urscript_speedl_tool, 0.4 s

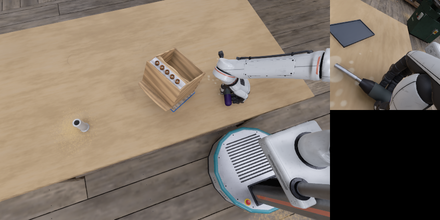R 365 812 411, -8 100 6, 100 8 1, 29, tips 22 41 176, 30 92 178, 6 92 177, -18 91 172, -39 89 155. Base. Camera 838, 2 94 35, 100 -3 0

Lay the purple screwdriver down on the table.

speedl(in_tool([0.000, 0.001, 0.003, 0.00, 0.00, 0.00]), a=5)
rq_move(197)
set_thumb([0.001, -0.069, 0.020])
set_index([0.002, 0.046, 0.014])
set_middle([0.000, 0.021, 0.005])
set_ring([0.000, 0.010, 0.002])
set_little([0.000, 0.000, 0.000])
set_base([0.000, 0.000, 0.000])
